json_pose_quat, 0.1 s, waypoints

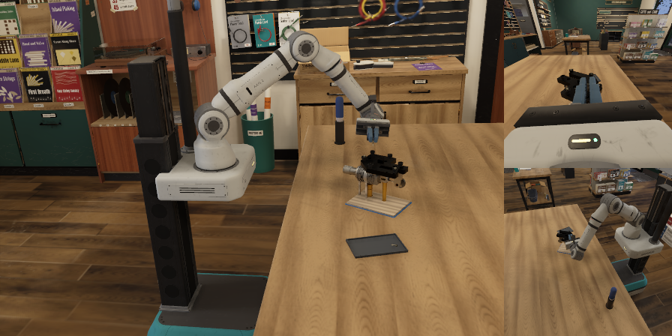R 607 -13 200, -2 -100 -8, -100 1 9, 6. Base. Camera 529 -1617 758, -19 91 -38, 98 18 -7
{"arm": {"position": [0.607, -0.013, 0.200], "rotation": [0.506, 0.537, -0.500, 0.455], "gripper": 0.006}, "base": [0.000, 0.000, 0.000]}

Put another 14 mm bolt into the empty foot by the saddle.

{"arm": {"position": [0.607, -0.012, 0.192], "rotation": [0.506, 0.535, -0.496, 0.460], "gripper": 0.000}, "base": [0.000, 0.000, 0.001]}
